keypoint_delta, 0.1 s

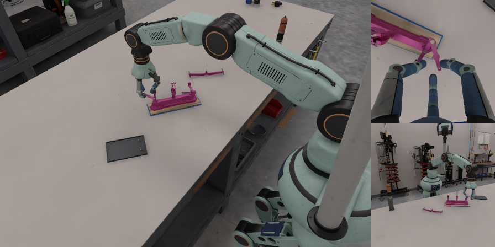R -169 749 896, 0 100 0, -98 0 -18, 32, tips 0 -24 147, 21 12 147, -20 12 146. Base. Camera 836, 0 73 69, 100 1 0

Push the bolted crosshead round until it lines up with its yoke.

R500500501497500499505500500i496496499m499500500 B500500500
